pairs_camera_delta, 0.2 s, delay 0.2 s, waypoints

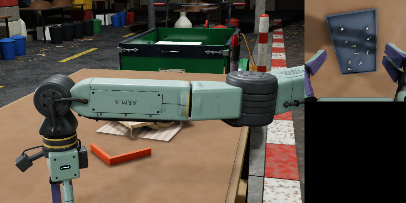R -170 225 837, 3 96 28, -33 -25 91, 110. Base. Camera 483, -2 -96 -28

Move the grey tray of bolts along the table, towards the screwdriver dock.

position x=+2 y=+24 z=+7 rotation rx=-0.1 ry=-6.8 rz=-2.0
